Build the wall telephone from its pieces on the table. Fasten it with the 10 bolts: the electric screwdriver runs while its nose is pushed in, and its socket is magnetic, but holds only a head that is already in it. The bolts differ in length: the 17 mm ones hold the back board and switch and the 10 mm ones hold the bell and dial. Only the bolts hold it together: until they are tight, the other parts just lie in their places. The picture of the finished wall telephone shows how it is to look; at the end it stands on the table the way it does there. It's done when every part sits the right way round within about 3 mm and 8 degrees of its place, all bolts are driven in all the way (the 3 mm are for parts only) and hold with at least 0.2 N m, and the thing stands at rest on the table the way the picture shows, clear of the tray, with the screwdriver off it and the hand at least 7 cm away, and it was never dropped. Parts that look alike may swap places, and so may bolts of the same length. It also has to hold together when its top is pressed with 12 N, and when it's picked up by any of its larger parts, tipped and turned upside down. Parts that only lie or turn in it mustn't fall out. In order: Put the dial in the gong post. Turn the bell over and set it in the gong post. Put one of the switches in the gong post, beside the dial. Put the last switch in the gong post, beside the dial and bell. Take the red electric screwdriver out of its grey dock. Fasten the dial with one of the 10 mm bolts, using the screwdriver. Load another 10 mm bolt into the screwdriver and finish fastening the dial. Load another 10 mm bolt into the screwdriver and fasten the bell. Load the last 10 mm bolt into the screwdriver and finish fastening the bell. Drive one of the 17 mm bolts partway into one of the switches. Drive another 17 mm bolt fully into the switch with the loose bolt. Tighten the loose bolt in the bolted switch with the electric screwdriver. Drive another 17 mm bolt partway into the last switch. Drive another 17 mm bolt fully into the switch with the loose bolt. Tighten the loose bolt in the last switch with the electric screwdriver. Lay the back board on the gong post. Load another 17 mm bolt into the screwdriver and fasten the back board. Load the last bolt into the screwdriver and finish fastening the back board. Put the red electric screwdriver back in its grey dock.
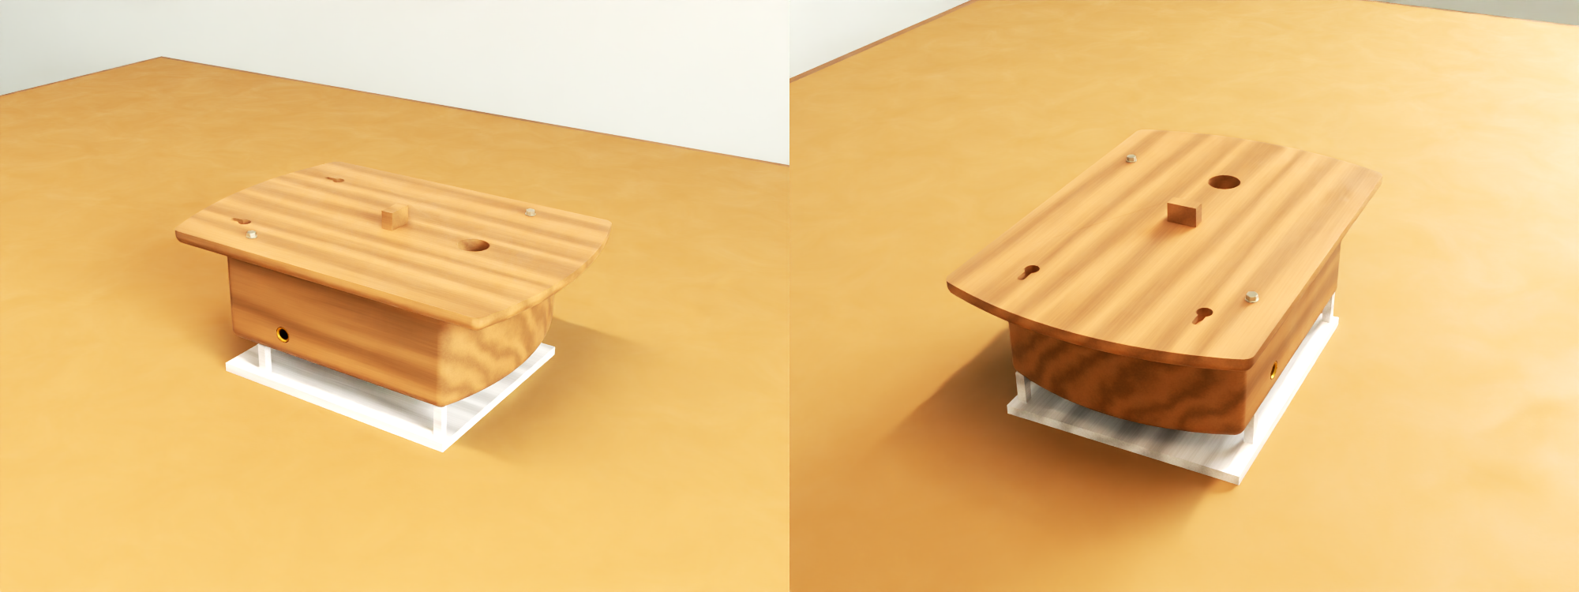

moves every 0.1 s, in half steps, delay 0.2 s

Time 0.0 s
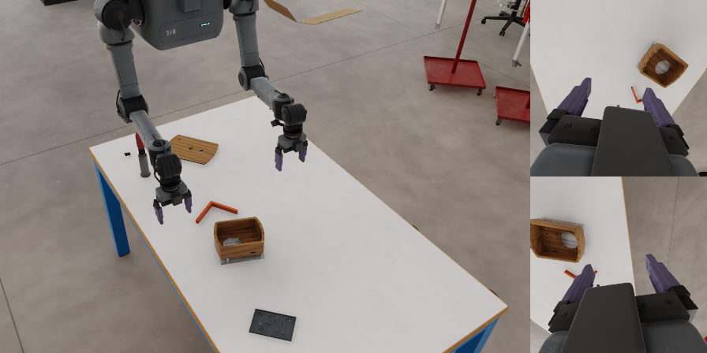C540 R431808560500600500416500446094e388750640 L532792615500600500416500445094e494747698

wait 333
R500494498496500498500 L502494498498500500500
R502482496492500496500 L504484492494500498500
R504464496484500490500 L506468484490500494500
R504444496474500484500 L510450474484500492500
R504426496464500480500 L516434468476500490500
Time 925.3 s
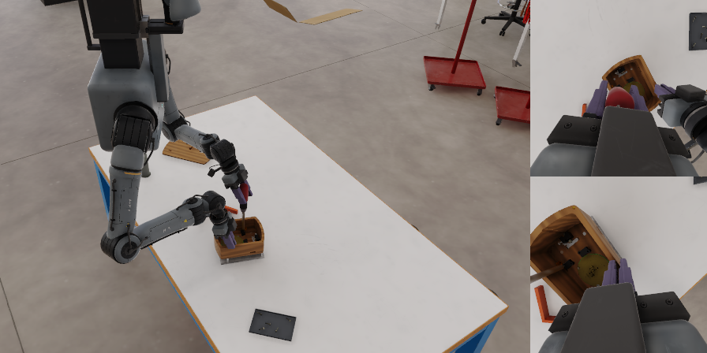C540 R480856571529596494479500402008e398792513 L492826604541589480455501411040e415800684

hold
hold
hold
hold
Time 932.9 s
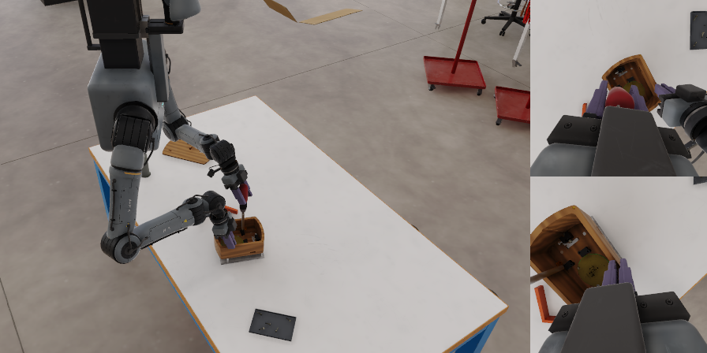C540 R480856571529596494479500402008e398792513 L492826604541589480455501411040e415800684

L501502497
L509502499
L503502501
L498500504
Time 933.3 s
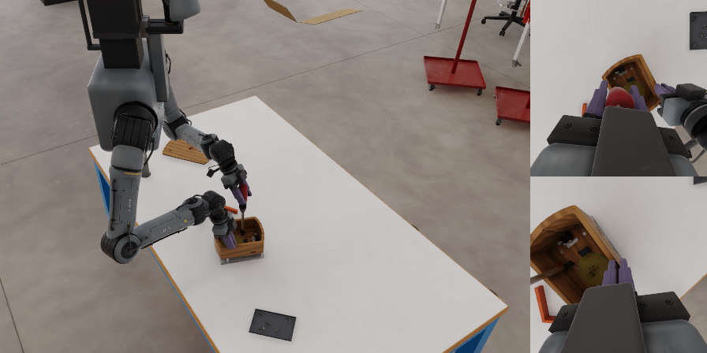C540 R480856571529596494479500402008e398792513 L492826604541589480455501411040e415800683

L498500504
hold
hold
hold
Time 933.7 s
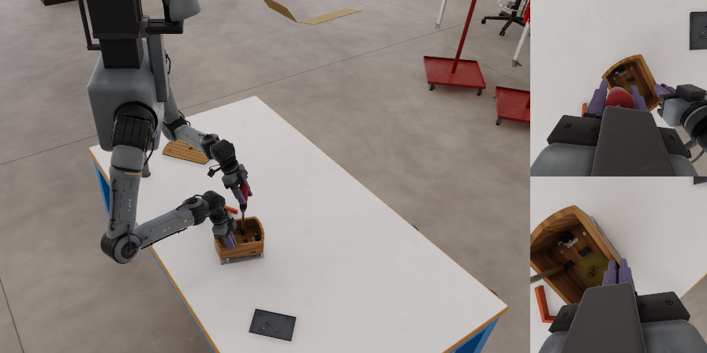C540 R480856571529596494479500402008e398792513 L491826604541589480455501411040e415800684

hold
hold
hold
hold
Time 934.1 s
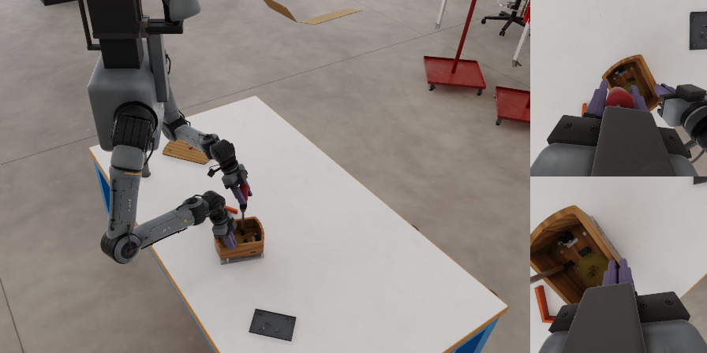C540 R480856571529596494479500402008e398792513 L491826604541589480455501411040e415800684

hold
hold
hold
hold
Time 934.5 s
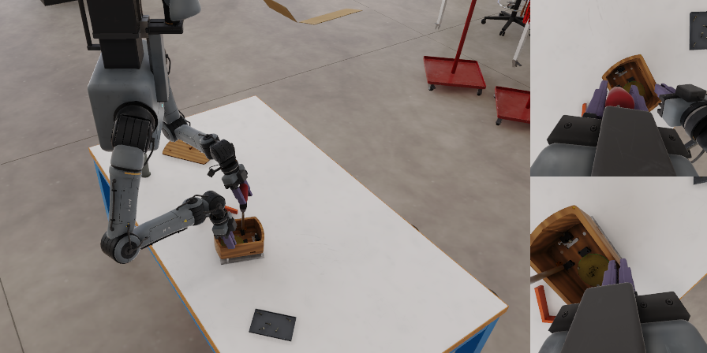C540 R480856571529596494479500402008e398792513 L491826604541589480455501411040e415800684

hold
hold
hold
hold
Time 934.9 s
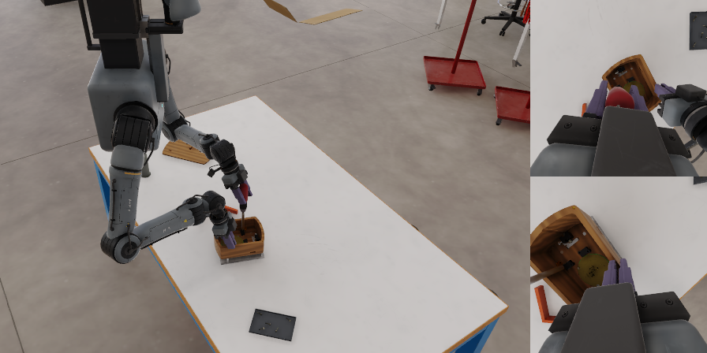C540 R480856571529596494479500402008e398792513 L491826604541589480455501411040e415800684

hold
hold
hold
hold
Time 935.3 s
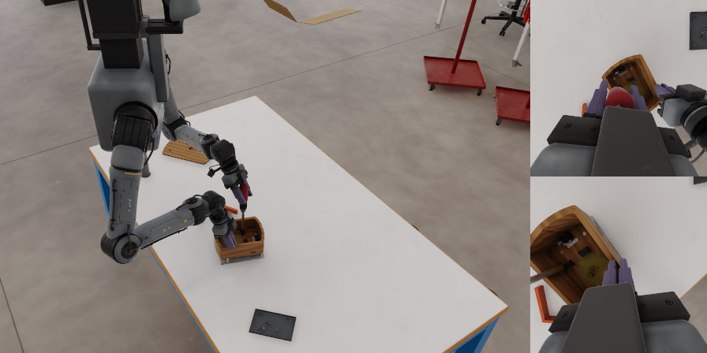C540 R480856571529596494479500402008e398792513 L491826604541589480455501411040e415800684

hold
hold
hold
hold
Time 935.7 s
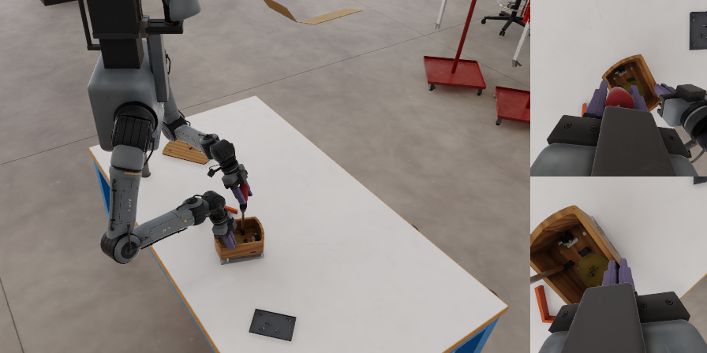C540 R480856571529596494479500402008e398792513 L491826604541589480455501411040e415800684

hold
hold
hold
hold
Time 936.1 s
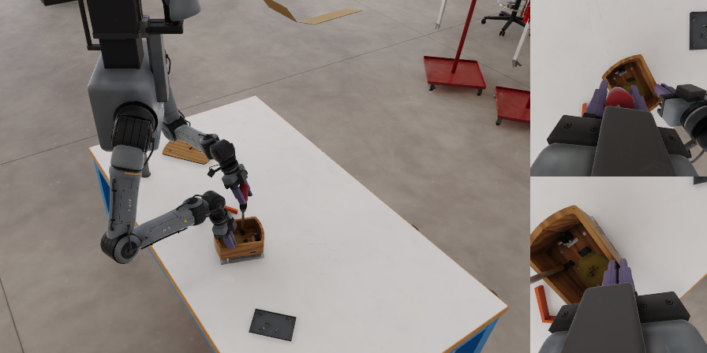C540 R480856571529596494479500402008e398792513 L491826604541589480455501411040e415800684

hold
hold
hold
hold
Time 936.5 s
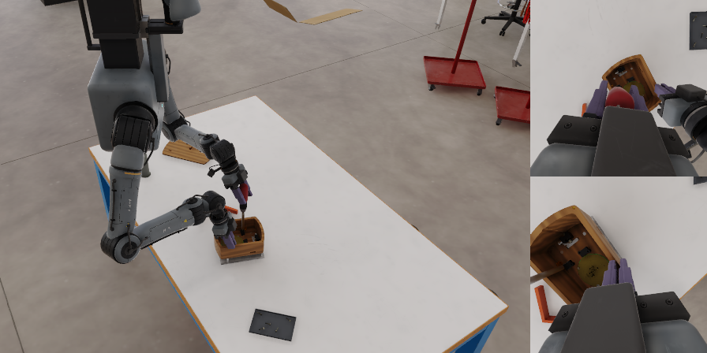C540 R480856571529596494479500402008e398792513 L491826604541589480455501411040e415800684

hold
hold
hold
hold
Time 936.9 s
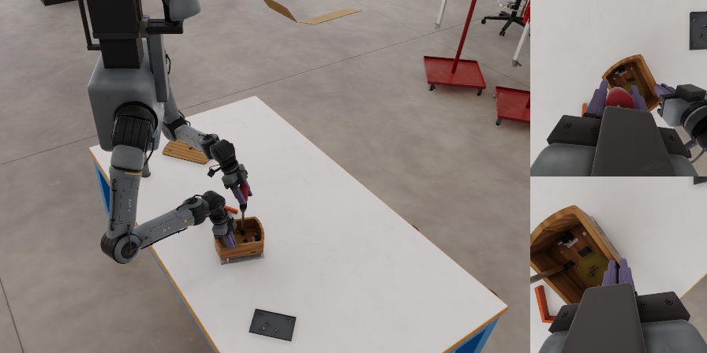C540 R480856571529596494479500402008e398792513 L491826604541589480455501411040e415800684

hold
hold
hold
hold
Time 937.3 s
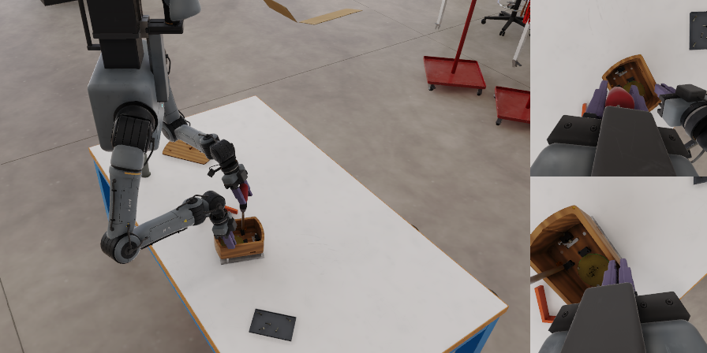C540 R480856571529596494479500402008e398792513 L491826604541589480455501411040e415800684

hold
hold
hold
hold
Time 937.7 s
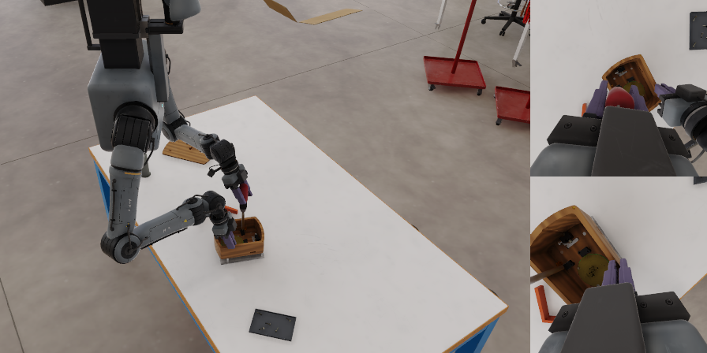C540 R480856571529596494479500402008e398792513 L491826604541589480455501411040e415800684

hold
hold
hold
hold
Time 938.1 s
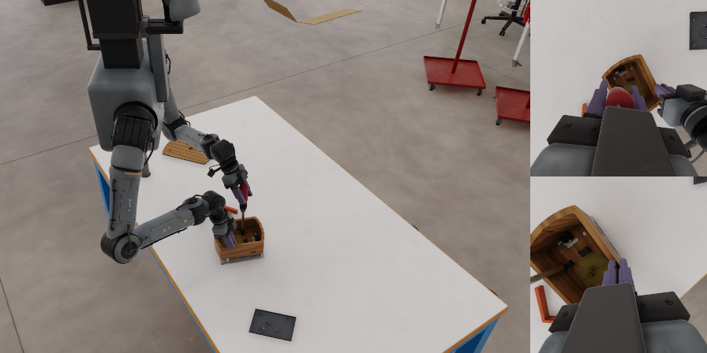C540 R480856571529596494479500402008e398792513 L491826604541589480455501411040e415800684

hold
hold
hold
hold
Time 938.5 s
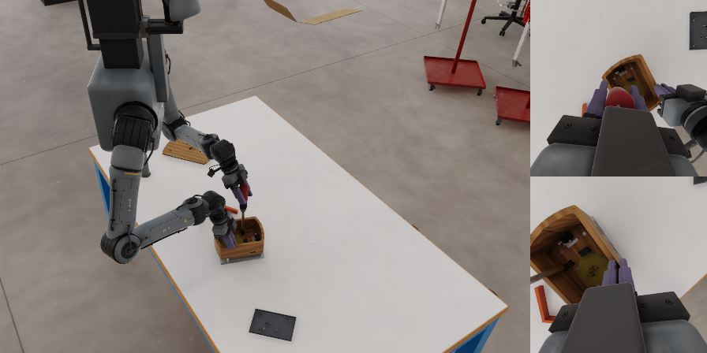C540 R480856571529596494479500402008e398792513 L491826604541589480455501411040e415800684

hold
hold
hold
hold
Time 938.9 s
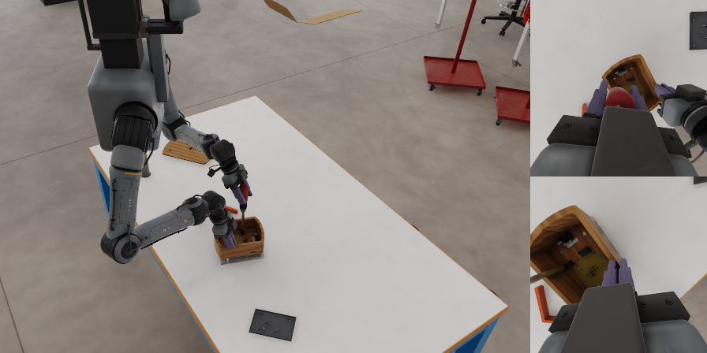C540 R480856571529596494479500402008e398792513 L491826604541589480455501411040e415800684

hold
hold
hold
hold
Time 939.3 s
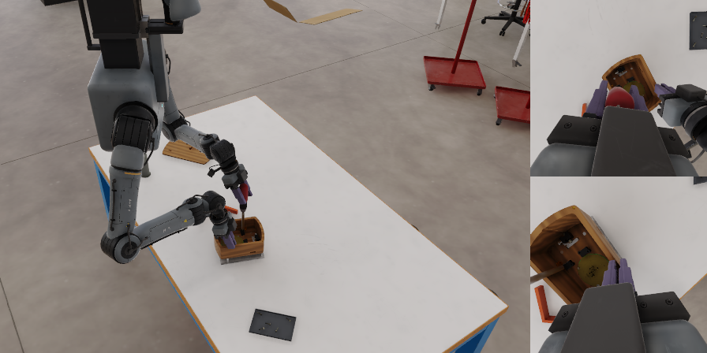C540 R480856571529596494479501402008e398792513 L491826604541589480455501411040e415800684

hold
hold
hold
hold
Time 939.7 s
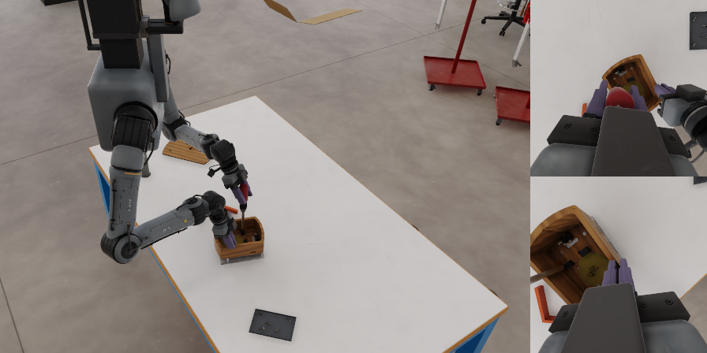C540 R480856571529596494479500402008e398792513 L491826604541589480455501411040e415800684

hold
hold
hold
hold
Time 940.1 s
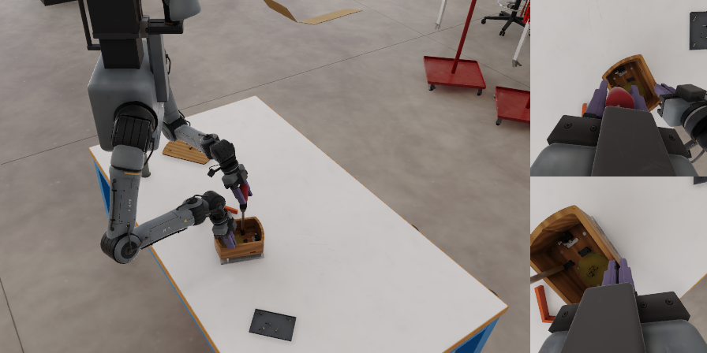C540 R480856571529596494479501402008e398792513 L491826604541589480455501411040e415800684

hold
hold
hold
hold
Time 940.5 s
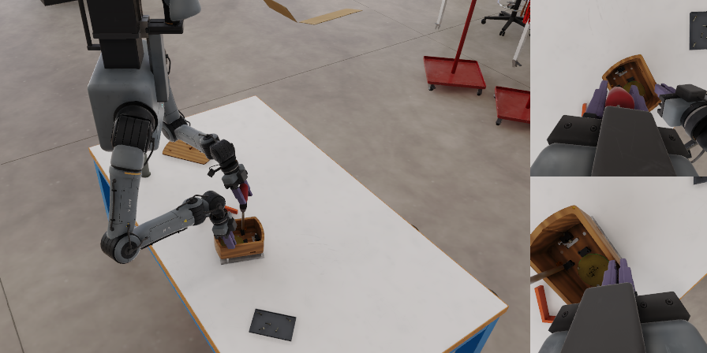C540 R480856571529596494479501402008e398792513 L491826604541589480455501411040e415800684

L498504501
L500508500
L501510502
L498512501
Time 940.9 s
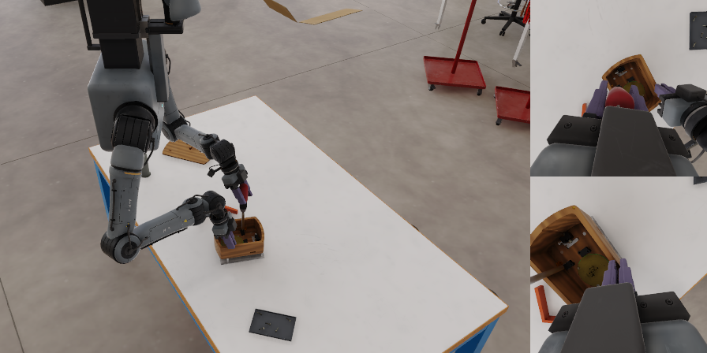C540 R480856571529596494479500402008e398792513 L491826604541589480455501411040e415800684

L499512503
hold
hold
hold
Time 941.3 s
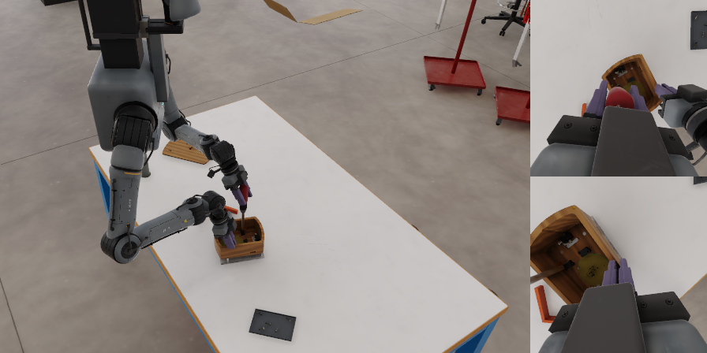C540 R480856571529596494479500402008e398792513 L491827604541589480455500411040e415800684

hold
L499510503
hold
hold
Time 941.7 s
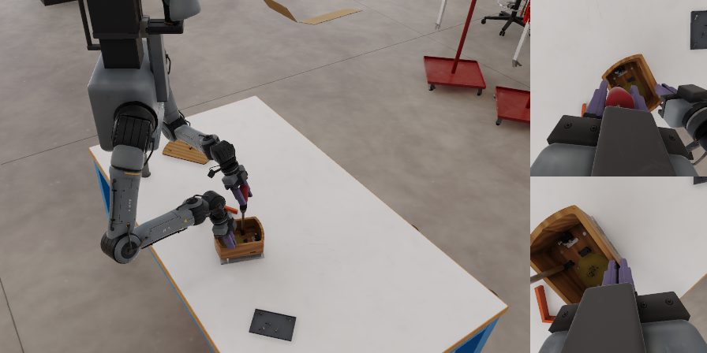C540 R480856571529596494479500402008e398792513 L491827604541589480455501411040e415800684

hold
hold
hold
hold
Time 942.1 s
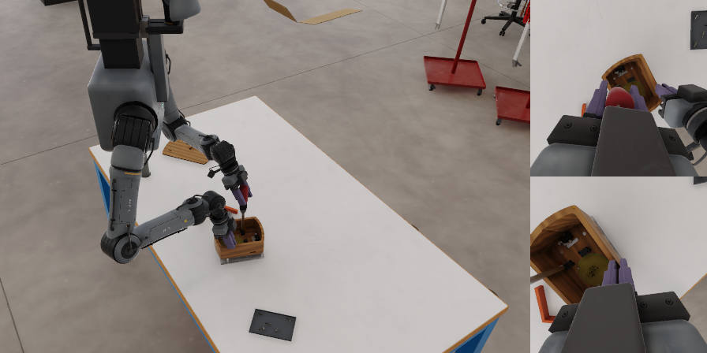C540 R480856571529596494479500402008e398792513 L491827604541589480455500411040e415800684

hold
hold
hold
hold
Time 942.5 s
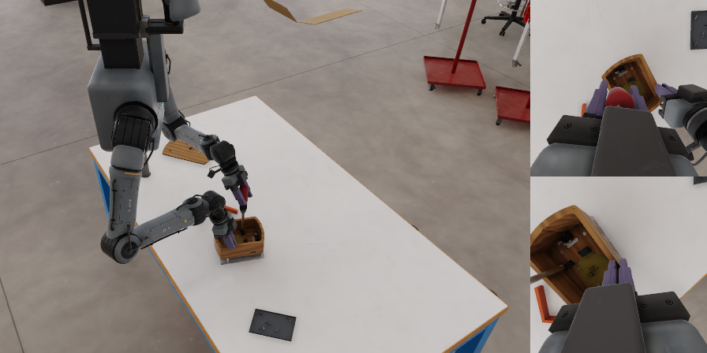C540 R480856571529596494479500402008e398792513 L491827604541589480455500411040e415800684

hold
hold
hold
hold
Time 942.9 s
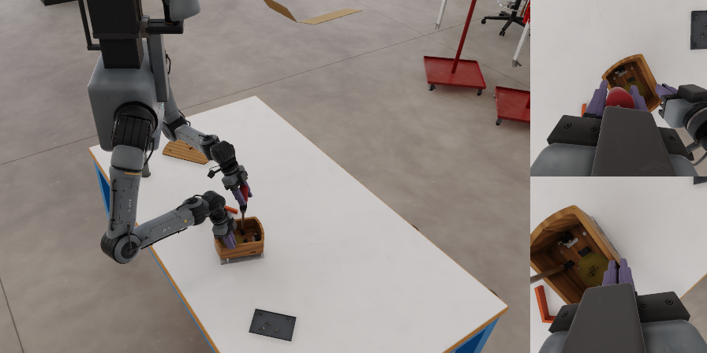C540 R480856571529596494479500402008e398792513 L491827604541589480455500411040e415800684

hold
hold
hold
hold
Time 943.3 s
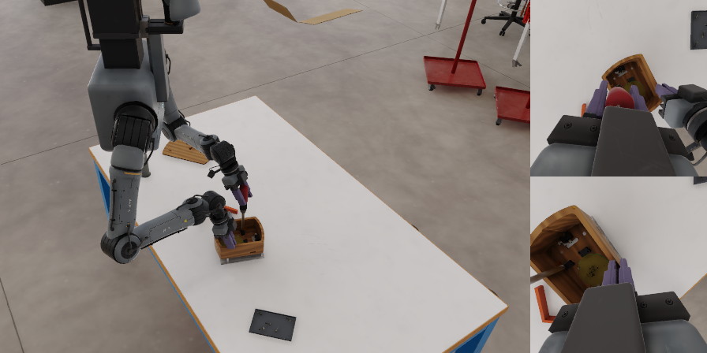C540 R480856571529596494479500402008e398792513 L491827604541589480455501411040e415800684

hold
hold
hold
hold
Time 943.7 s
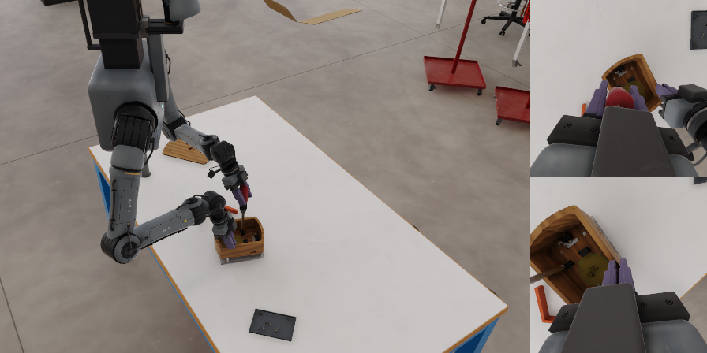C540 R480856571529596494479500402008e398792513 L491827604541589480455500411040e415800684

L498504501
L499500503
L499498503
hold
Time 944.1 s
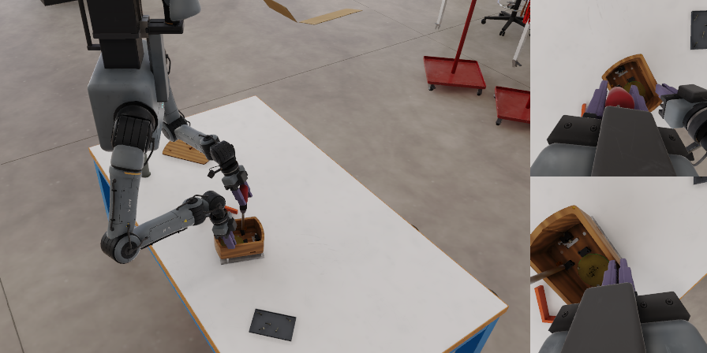C540 R480856571529596494479500402008e398792513 L491827604541589480455501411040e415800684

L498500501
L498500501
hold
hold
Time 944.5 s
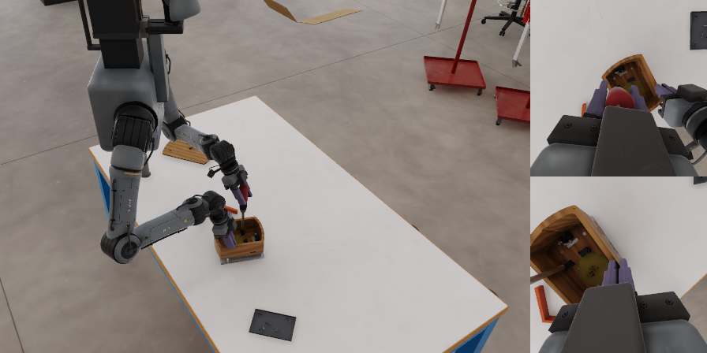C540 R480856571529596494479500402008e398792513 L491827604541589480455501411040e415800685

hold
hold
hold
hold
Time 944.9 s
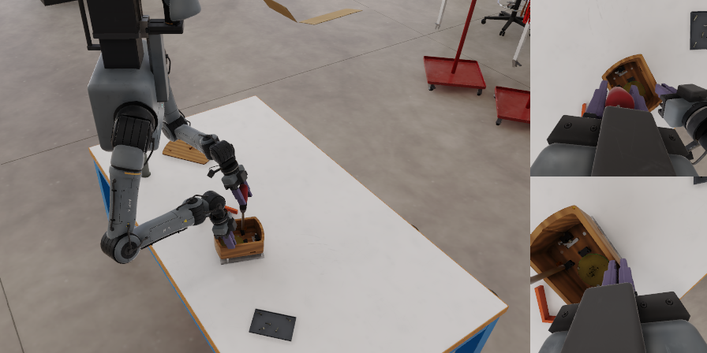C540 R480856571529596494479501402008e398792513 L491827604541589480455501411040e415800684

hold
hold
hold
hold
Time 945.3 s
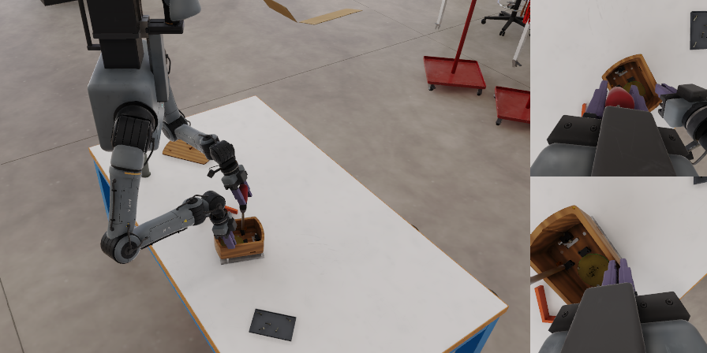C540 R480856571529596494479501402008e398792513 L491827604541589480455501411040e415800685

hold
hold
hold
hold
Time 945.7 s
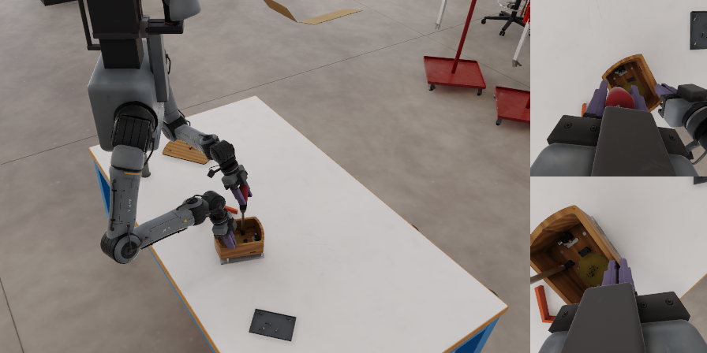C540 R480856571529596494479501402008e398792513 L491827604541589480455501411040e415800685

hold
hold
hold
hold
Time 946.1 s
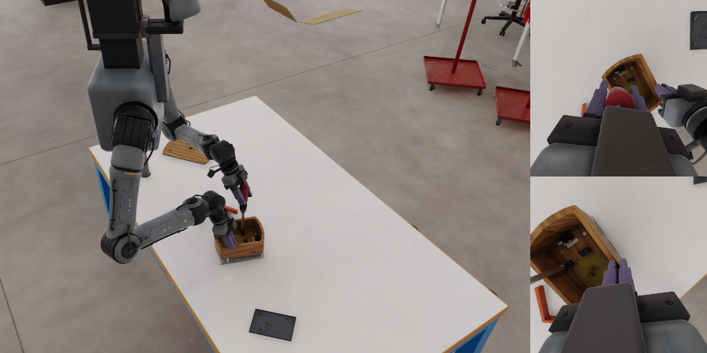C540 R480856571529596494479501402008e398792513 L491827604541589480455501411040e415800684

hold
hold
hold
hold
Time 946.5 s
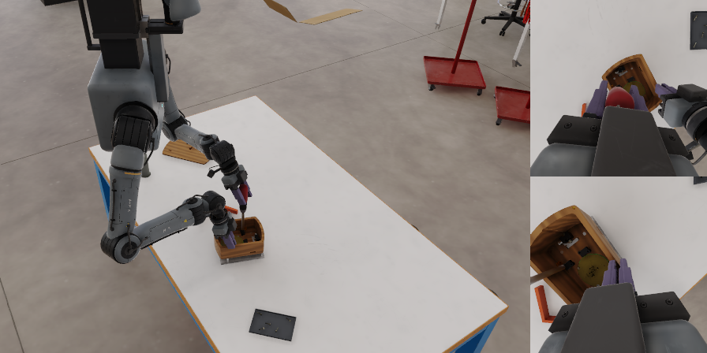C540 R480856571529596494479501402008e398792513 L491827604541589480455501411040e415800684

hold
hold
hold
hold
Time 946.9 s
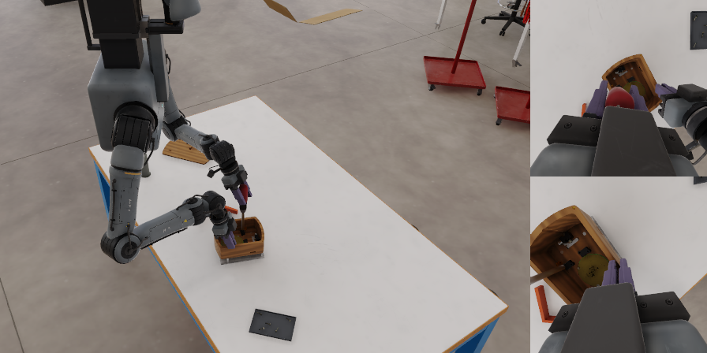C540 R480856571529596494479501402008e398792513 L491827604541589480455500411040e415800685

hold
hold
hold
hold
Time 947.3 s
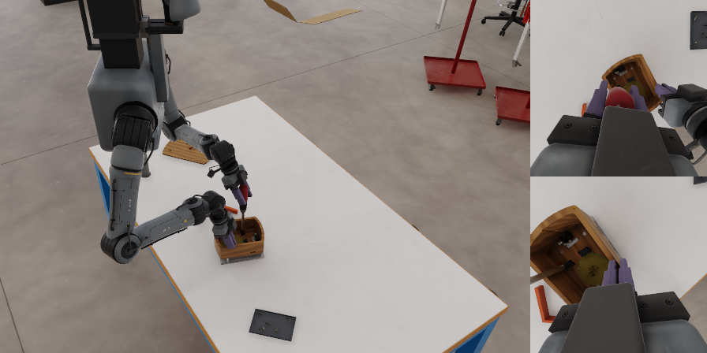C540 R480856571529596494479501402008e398792513 L491827604541589480455501411040e415800685

hold
hold
hold
hold
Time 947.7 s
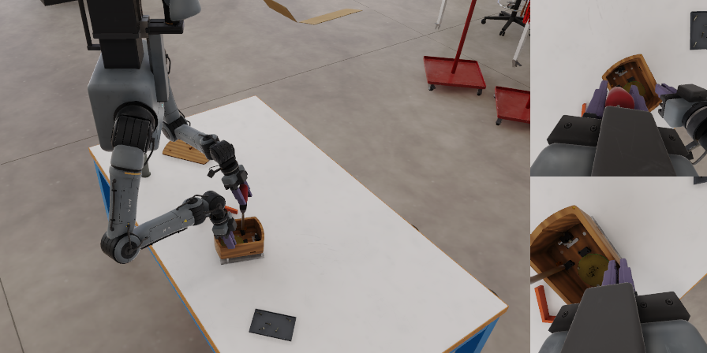C540 R480856571529596494479501402008e398792513 L491827604541589480455501411040e415800684

hold
hold
hold
hold
